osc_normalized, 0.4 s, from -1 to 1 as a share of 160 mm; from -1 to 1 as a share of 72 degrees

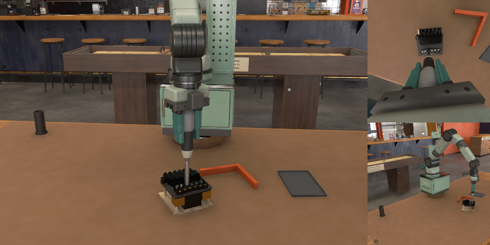R 476 3 197, 0 0 -100, -61 79 0, 35. Camera 1282 79 502, -94 -10 -32, -10 99 0

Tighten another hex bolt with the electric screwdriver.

[0.000, 0.000, -0.020, 0.000, 0.000, 0.000, 1.00]
